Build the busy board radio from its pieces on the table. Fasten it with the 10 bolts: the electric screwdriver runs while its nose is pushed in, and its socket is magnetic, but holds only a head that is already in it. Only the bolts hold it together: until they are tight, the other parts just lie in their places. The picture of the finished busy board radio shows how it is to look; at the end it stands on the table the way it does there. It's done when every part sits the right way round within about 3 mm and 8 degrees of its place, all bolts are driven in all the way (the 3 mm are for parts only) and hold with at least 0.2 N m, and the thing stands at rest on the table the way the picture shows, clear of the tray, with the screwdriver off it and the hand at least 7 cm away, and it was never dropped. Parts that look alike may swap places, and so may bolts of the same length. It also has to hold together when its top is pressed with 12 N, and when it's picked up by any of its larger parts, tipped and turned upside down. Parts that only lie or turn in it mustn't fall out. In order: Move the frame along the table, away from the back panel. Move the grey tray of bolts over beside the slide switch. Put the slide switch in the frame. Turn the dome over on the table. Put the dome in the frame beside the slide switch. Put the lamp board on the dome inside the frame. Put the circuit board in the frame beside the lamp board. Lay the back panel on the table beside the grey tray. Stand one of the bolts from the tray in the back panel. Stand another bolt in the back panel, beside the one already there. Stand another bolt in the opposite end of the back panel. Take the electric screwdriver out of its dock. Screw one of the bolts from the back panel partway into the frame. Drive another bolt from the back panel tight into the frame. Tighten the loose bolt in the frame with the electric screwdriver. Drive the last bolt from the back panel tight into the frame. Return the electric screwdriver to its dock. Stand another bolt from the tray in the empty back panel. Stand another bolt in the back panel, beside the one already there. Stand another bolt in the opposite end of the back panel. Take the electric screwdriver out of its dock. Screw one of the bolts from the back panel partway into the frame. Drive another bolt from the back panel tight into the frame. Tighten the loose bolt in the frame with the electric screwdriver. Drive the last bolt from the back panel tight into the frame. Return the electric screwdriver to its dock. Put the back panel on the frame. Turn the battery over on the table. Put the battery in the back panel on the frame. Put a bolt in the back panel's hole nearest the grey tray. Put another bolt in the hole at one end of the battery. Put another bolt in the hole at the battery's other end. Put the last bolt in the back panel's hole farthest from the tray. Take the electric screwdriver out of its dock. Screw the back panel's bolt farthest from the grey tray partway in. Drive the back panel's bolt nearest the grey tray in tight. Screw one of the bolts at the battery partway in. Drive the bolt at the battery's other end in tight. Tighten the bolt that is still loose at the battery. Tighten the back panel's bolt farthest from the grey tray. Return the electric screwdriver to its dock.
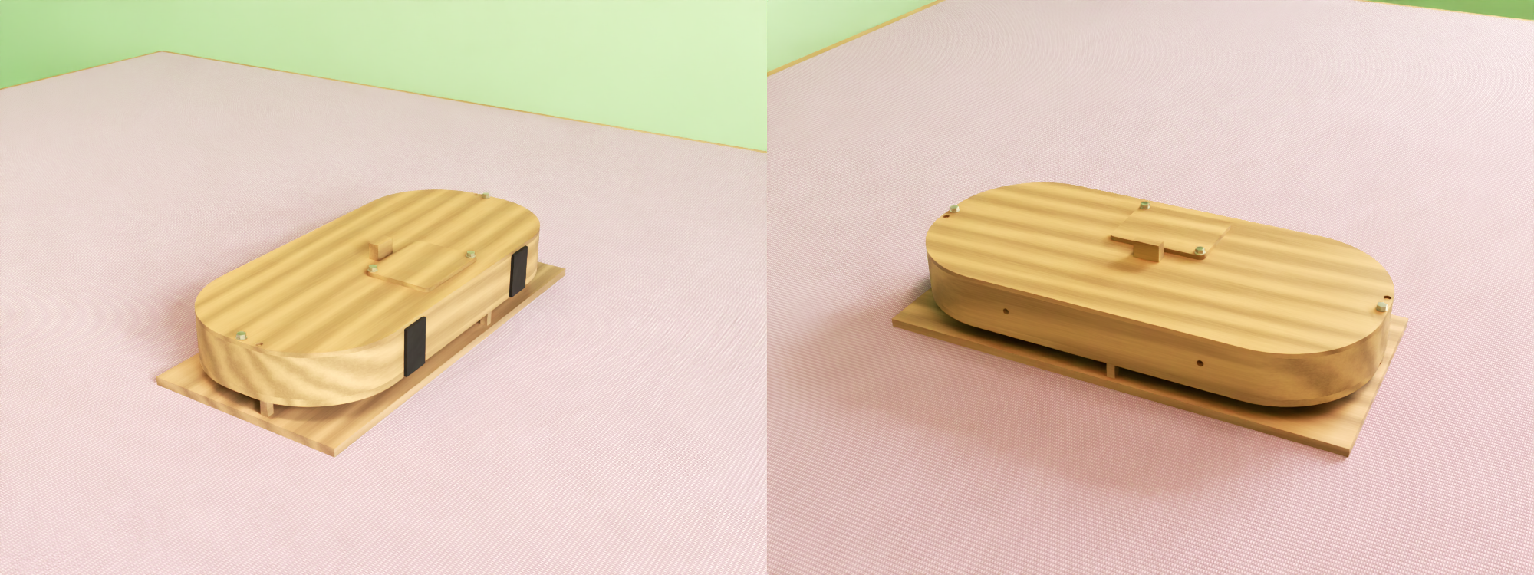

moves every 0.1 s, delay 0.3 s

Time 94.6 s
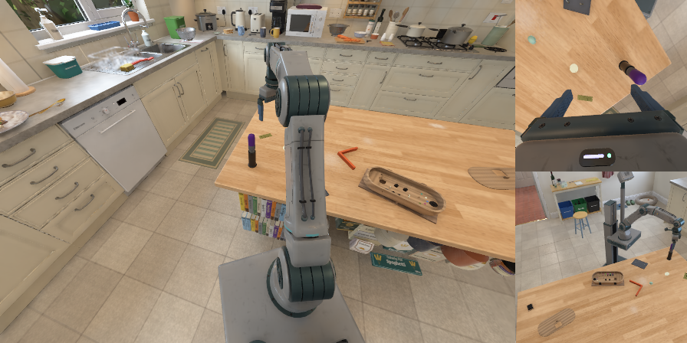C549 R512599427502600499418501443110e522543335 E485549

R486500498500497500500 B506500484
R505500501500501500500 B511500468
R525501505499504500500 B516499452
R536500505500506500500 B521499439
R536500505500506500500 B524498431
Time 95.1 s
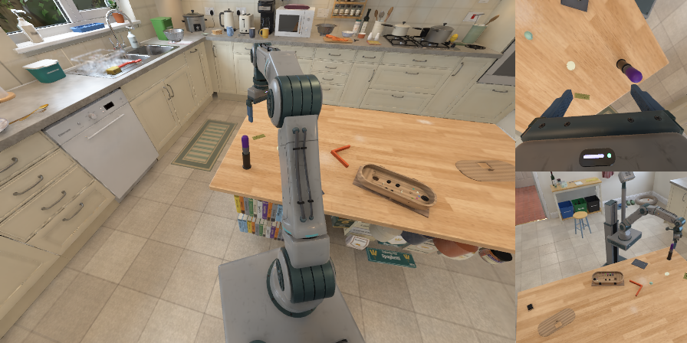C549 R502599425503600500422502438110e518542334 E485549

R528500503500505500500 B526498426
R521500501500504500500 B527498423
R513500500 B527498425
R504499500 B525498430
R495499500 B522498438
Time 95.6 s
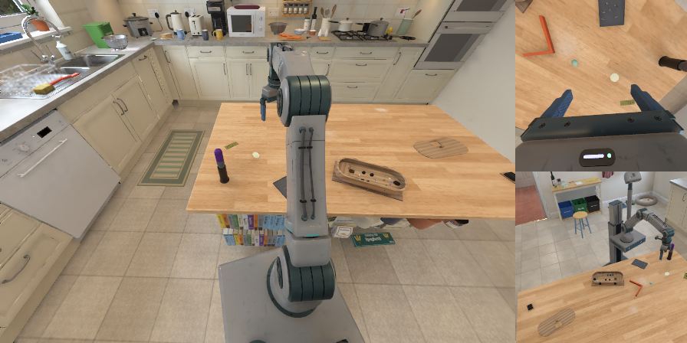C549 R517599427503600499416502445110e522543334 E485549

R486500499500498500500 B518499449
R477500498500496500500 B513499462
R470500497500494500500 B508499477
R464499495500494500500
R463499494500494500500e483499497
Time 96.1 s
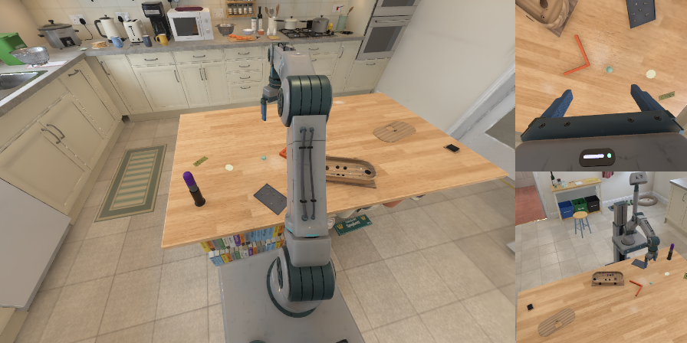C549 R516599427502600499417501445110e523543334 E485549

R470499495500495500500
R483500497500496500500
R494501499
hold
hold
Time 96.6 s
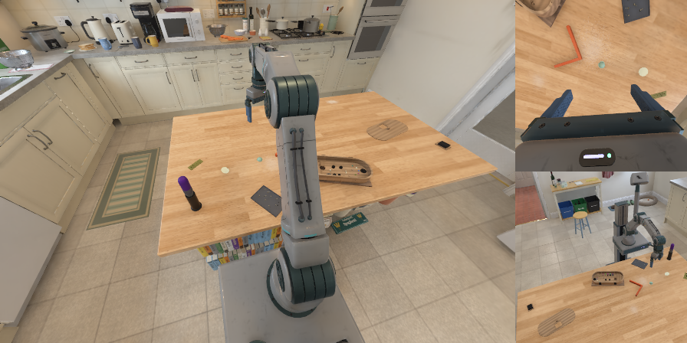C549 R499599425503600499423501436110e517543334 E485549

hold
hold
hold
B500500500
hold
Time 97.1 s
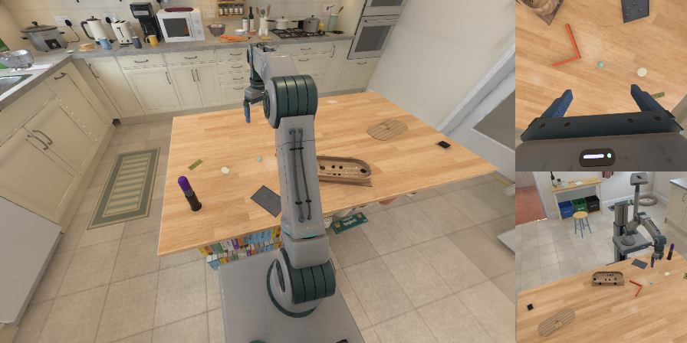C549 R498599424502600499423501436110e516543334 E485549

hold
E502501
E519509
E546521
E571533
E578536
E561529
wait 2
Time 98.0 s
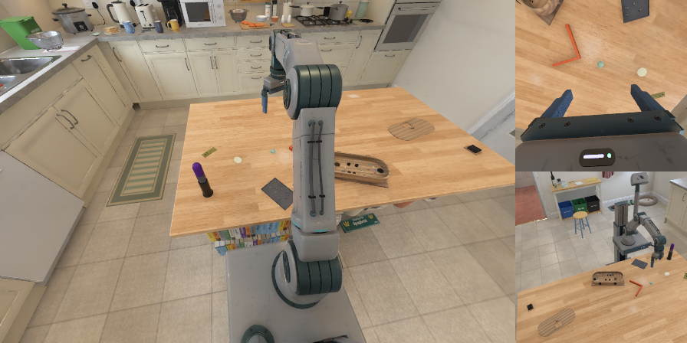C553 R526598424502600499415501447110e531541332 E493552

hold
hold
hold
hold
hold
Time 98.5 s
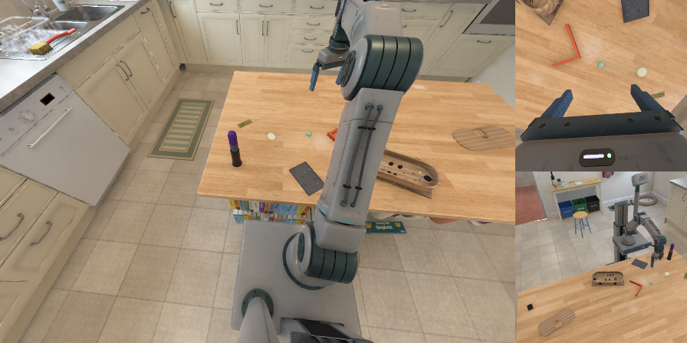C559 R566596416502600498406501467110e552539325 E505558

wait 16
R500502500
R500508499
R500517498
R500529497
R500539496
R501546495
R501550495501501500500
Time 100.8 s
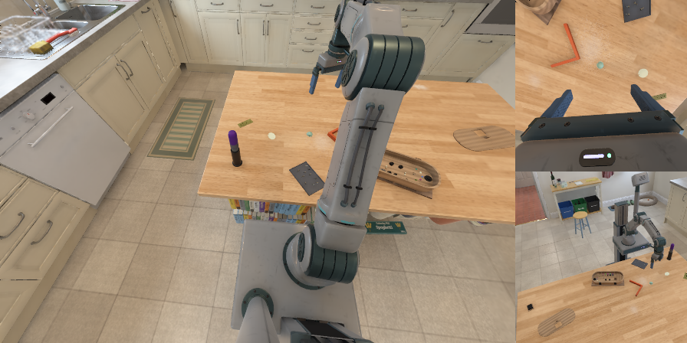C559 R566603415502600498406501467110e552539325 E505558

R502553494
R502554494
R501552493
R500547495500501500500
R500539497
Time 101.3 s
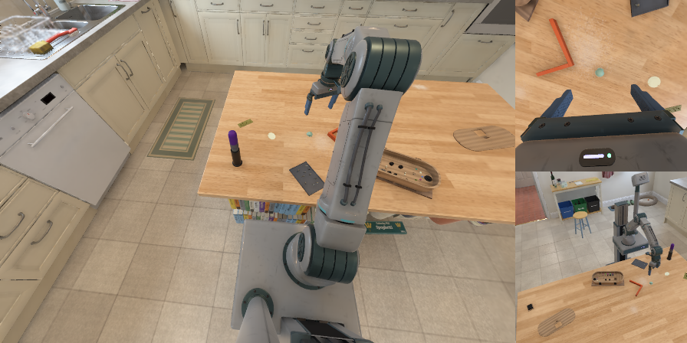C559 R567629412502600499405501467110e553542327 E505558

R501530500
R501520500
R500511500
hold
R500501500
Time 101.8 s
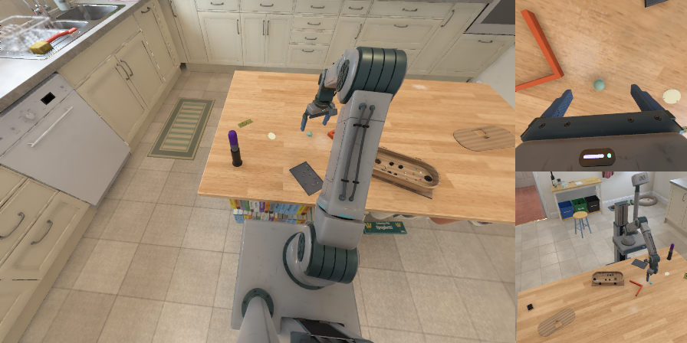C559 R567647411502600499405501468110e554547332 E505558

hold
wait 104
R500500500499499500460
R500501501497496499460
R500502501493493497460
R500503502488489495472
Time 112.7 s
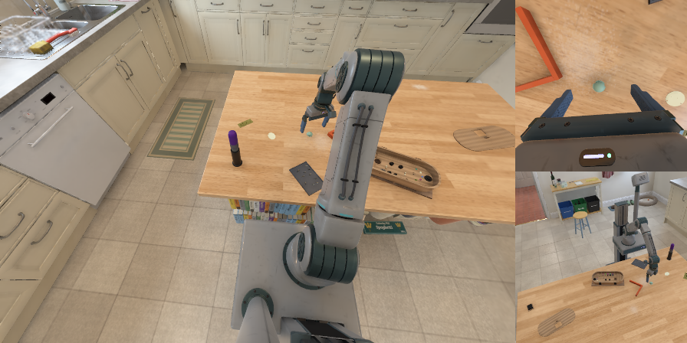C559 R567648411502600499405501468110e554548333 E505558

R501504502485484492500
R502505502482481489500
R501504502481479487500
R501504503481478486500
R502504502482478484500
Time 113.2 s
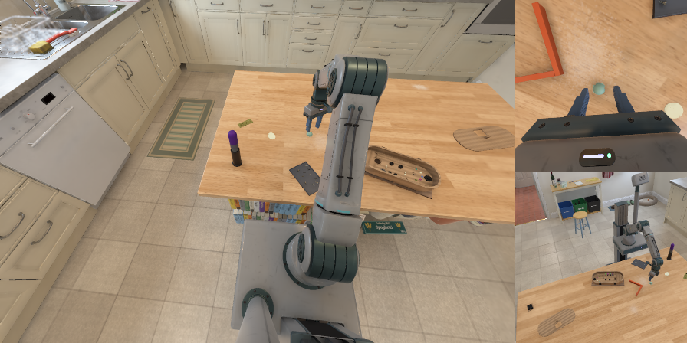C559 R566651412512598482413502450046e550557341 E505558

R501505502484479482500
R501505503485479481500
R502504503487478480500
R502504503488478480500
R501504502490479479500
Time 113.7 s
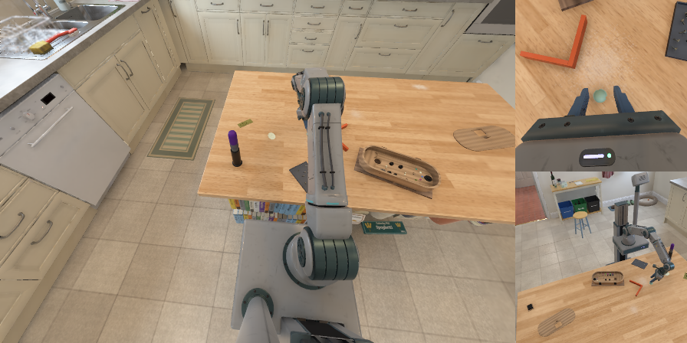C559 R565655412544583465436502423046e540570349 E505558

R501504503492481481500
R501504502495484483500
R501505501497488488500
R500509500498493493500
R500509500499497497500
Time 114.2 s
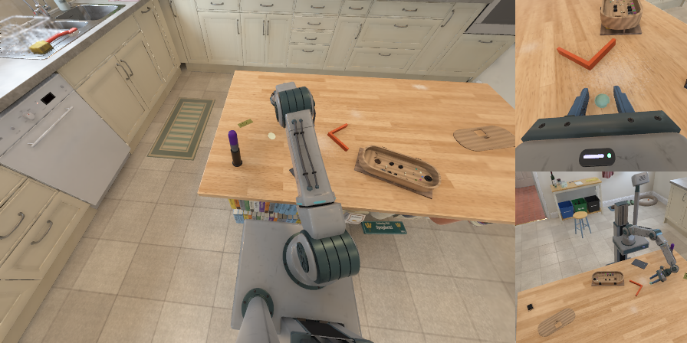C559 R565659412580554475469502405046e524578350 E505558

hold
hold
hold
hold
hold
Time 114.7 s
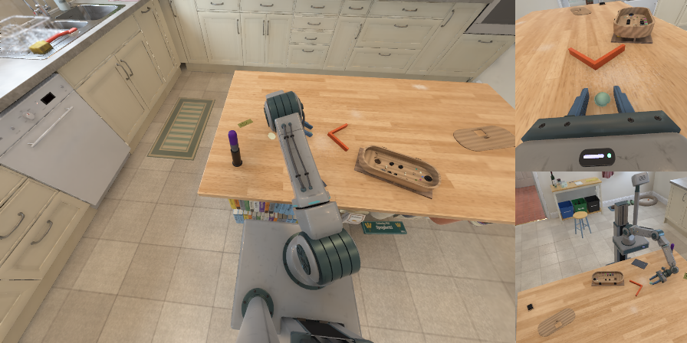C559 R565663412589543483481501402046e518582350 E505558

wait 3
R500501500
R500504500
R501507500
R501507500
R501505500501501500500
hold
R501501500
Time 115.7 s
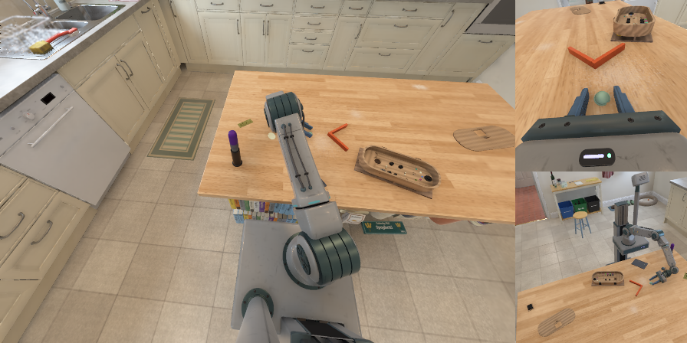C559 R565665412589543483481501402046e518583351 E505558

hold
R500501500500500500497
hold
hold
R501501500500500500497
hold
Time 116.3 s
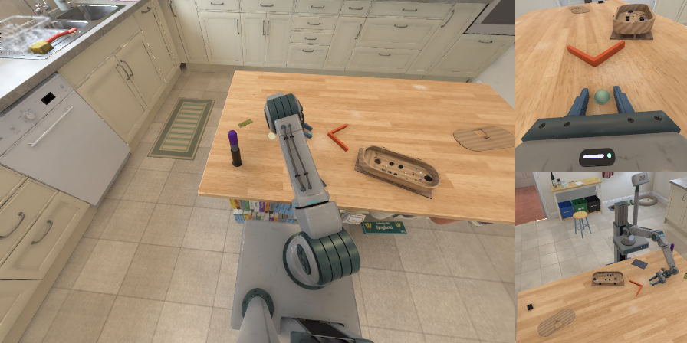C559 R565666412589543483480502402043e518584351 E505558

R501501500500499500497
hold
R500501500500500500497
hold
R500501500500500500497
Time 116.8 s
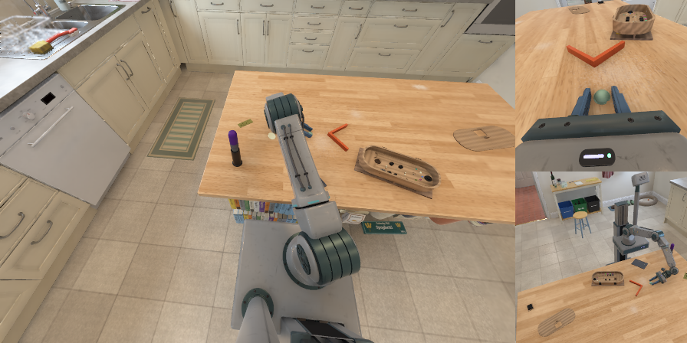C559 R565666412589542483480502402038e518584351 E505558

hold
R501501500500500500497
hold
hold
hold
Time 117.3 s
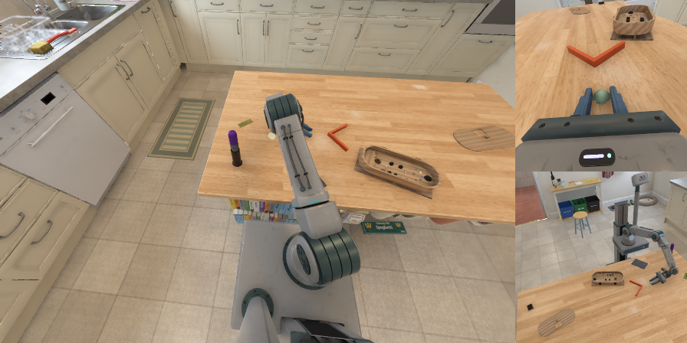C559 R565666412589542483480502402032e518584351 E505558

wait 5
R500500500500500501500
R501496500500500502500
R501491500501501504500
R501490499503503511500
R500494499505505519500
R501497499507507526500
R501499498509509530500
R501498499510509531500
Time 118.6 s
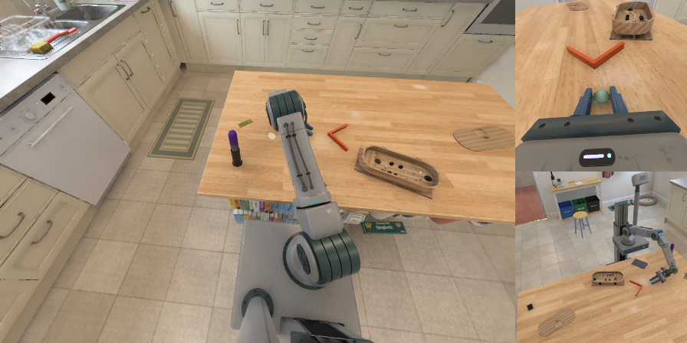C559 R565663412583552482477502403032e524576349 E505558

R501498499511509531500
R500500499512509531500
R500502499513509531500
R499503500514508530500
R499503500515508529500
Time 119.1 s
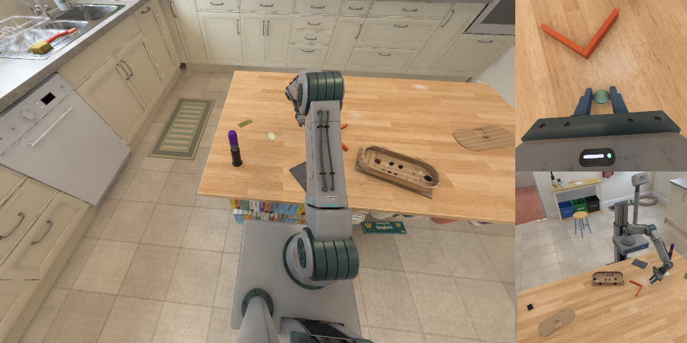C559 R566659412543589484462502408032e546560343 E505558

R499502500516509529500
R499502500517509529500
R499503500518509529500
R499504500518509528500
R499504500518508526500
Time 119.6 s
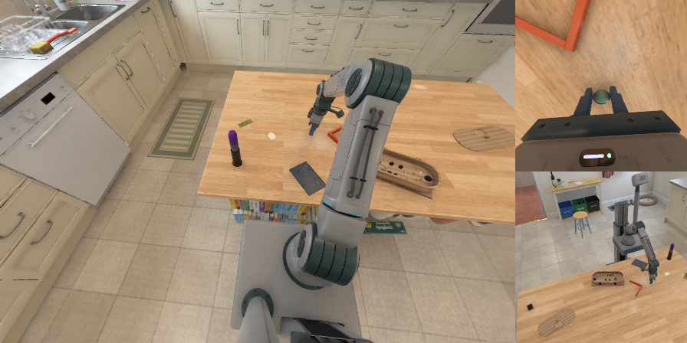C559 R567657412493600507447502415032e571553332 E505558

R498503500518507523500
R499502500516506519500
R499502500513505516500
R499504500508504510500
R499505500504502506500
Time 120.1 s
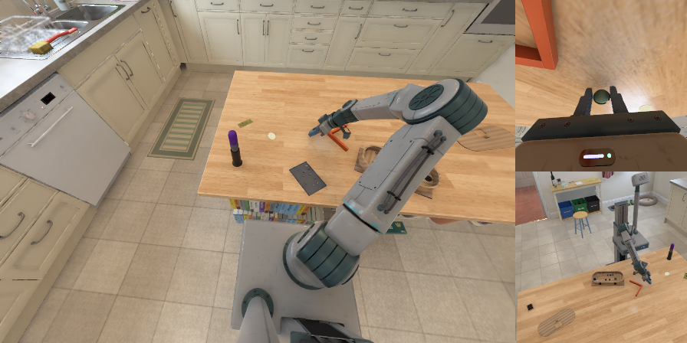C559 R569656411457583536436501423032e597559320 E505558

R498504500
R500502500501500501524
hold
hold
hold
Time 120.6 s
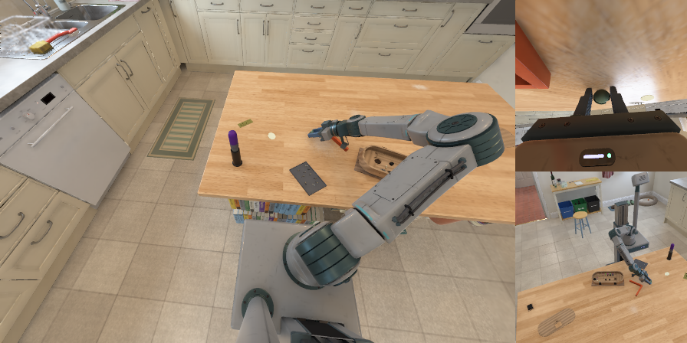C559 R569658410447570549432499427035e611570312 E505558

hold
hold
hold
hold
hold
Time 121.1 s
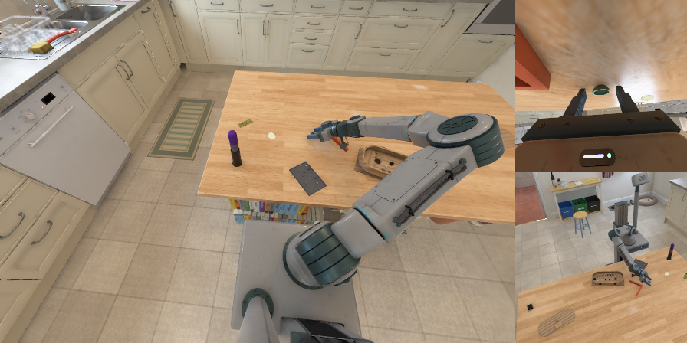C559 R569658410447569549432500427056e611570312 E505558

hold
hold
R501498499
R503492498
R504488497497500496500
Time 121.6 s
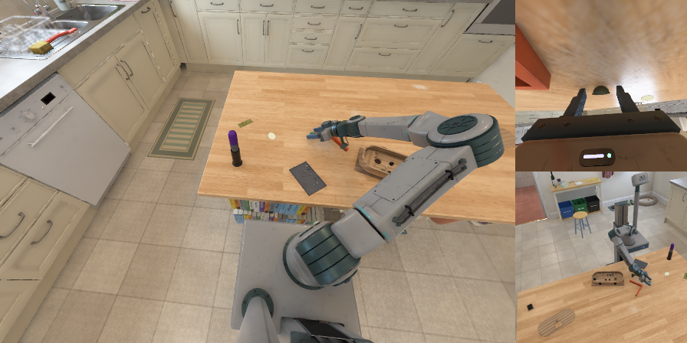C559 R569658410447569549432500427056e611570312 E505558

R503488496490500490500
R501490497484500483500
R501491499481500479500
R501492499479500477514
R501494500478500476500
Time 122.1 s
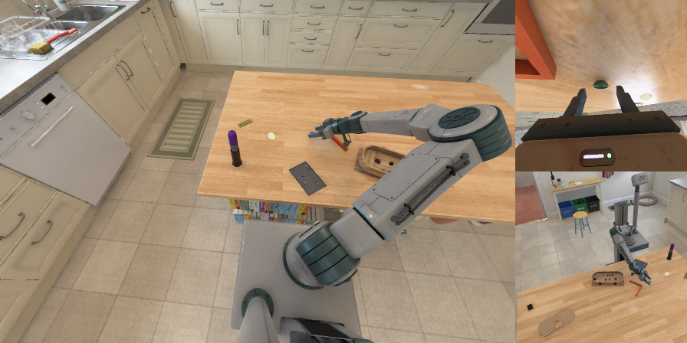C559 R570654410452575545432500427056e605562313 E505558

R501494500480500477500
R501495500483500480500
R502496500487500484500
R501498500491500489500
R501499499495500494500
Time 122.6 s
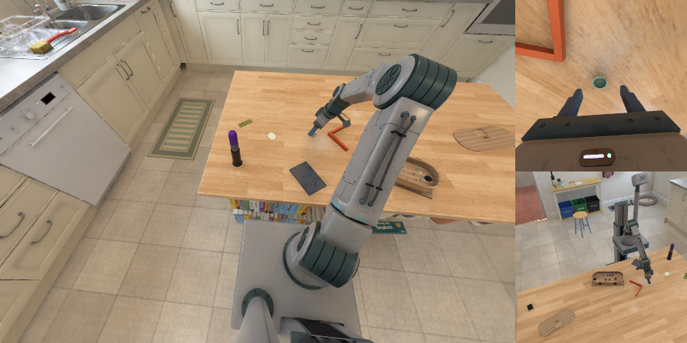C559 R569652411485598514432500427070e572549328 E505558

hold
R500500500499500499500
hold
hold
hold
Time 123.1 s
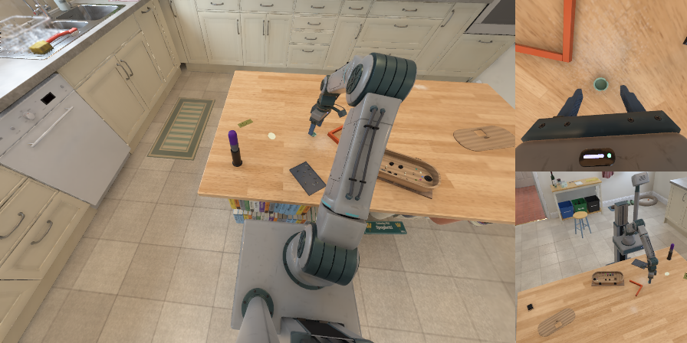C559 R568651411502600501432502427070e561550333 E505558

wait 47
R500500500500499500497
R500501499500496500500
R501503499500491500497
R502504499499485501500
R502506499499480501497
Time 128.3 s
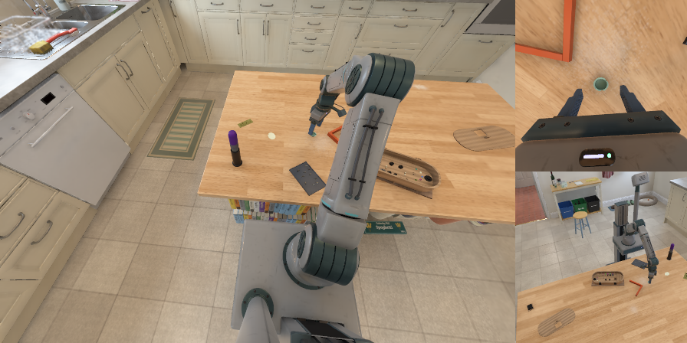C559 R568651411502600500432501426067e561550334 E505558

R502507499499476500500
R502507499500475500497
R502506500500477500500
R503506499500482500497
R501507500499488500500
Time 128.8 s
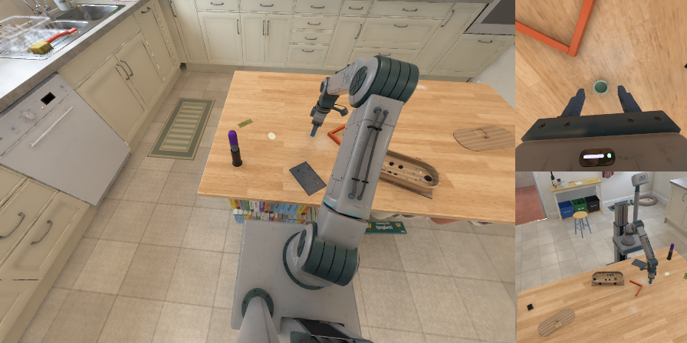C559 R568654410502600499460500408058e565553334 E505558

R501508500499493500497
R500508500
R500507500501500500497
hold
R500501500500500500497
